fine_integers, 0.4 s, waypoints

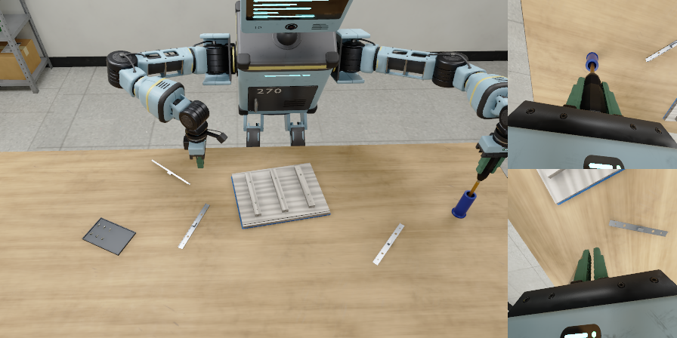R 416 -304 914, 0 0 -100, 100 -2 0, 7. L 546 596 988, 1 1 -100, -1 -100 -1, 29. Base. Camera 1347 -165 1871, -68 3 -73, 4 100 0
41580,-30393,91376,22410,21941,-7,692,54627,59571,98834,-31336,112,-87,2936,0,0,0

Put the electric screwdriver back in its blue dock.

41597,-30385,91330,22420,21945,-13,846,54641,59753,92252,-31331,105,-91,41,0,-12,0
